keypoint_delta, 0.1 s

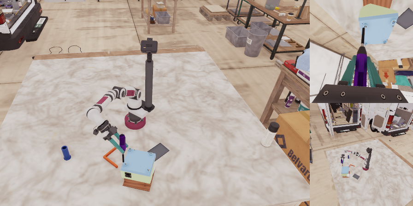R -132 940 787, 64 71 -29, 42 0 91, 30. Camera 1292, 2 63 78, 100 -3 0

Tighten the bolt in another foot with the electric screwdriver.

R499502495513498527488499473
